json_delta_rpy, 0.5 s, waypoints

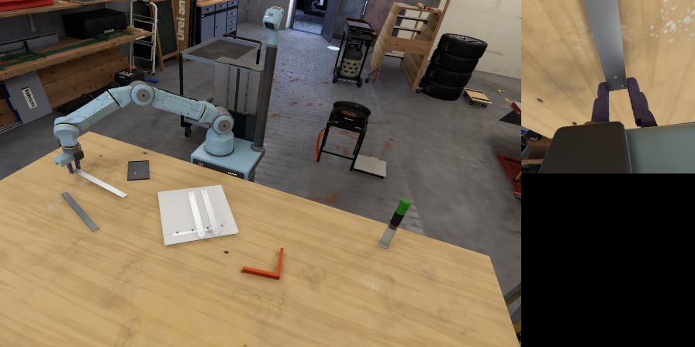R 563 -454 804, 0 0 -100, 100 -8 0, 25. Base. Camera 1413 577 1691, -79 -19 -58, -32 94 12

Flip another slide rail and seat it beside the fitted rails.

{"arm": {"position": {"x": 1.8, "y": 16.4, "z": 100.3}, "rotation": {"roll": 0.2, "pitch": 0.0, "yaw": 0.0}, "grip": 0.20}}
